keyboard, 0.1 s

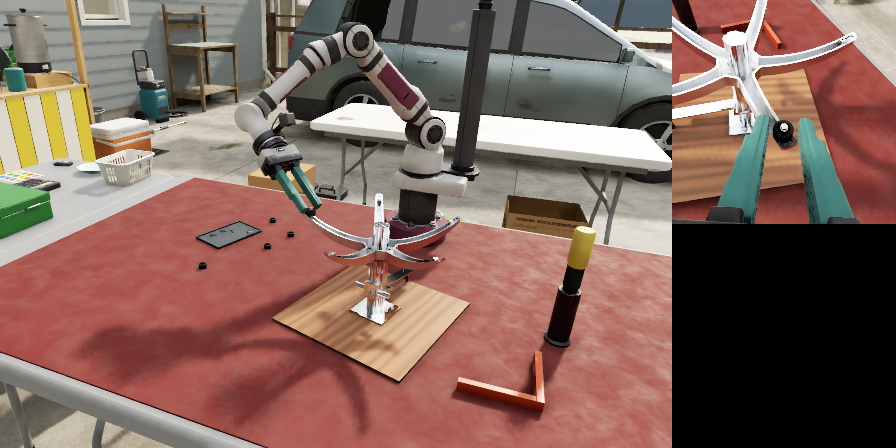R -43 346 882, 54 57 -62, -75 0 -66, 25. Camera 557, 1 40 92, 100 -3 0

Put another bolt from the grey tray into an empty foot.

> a1 r4 w2
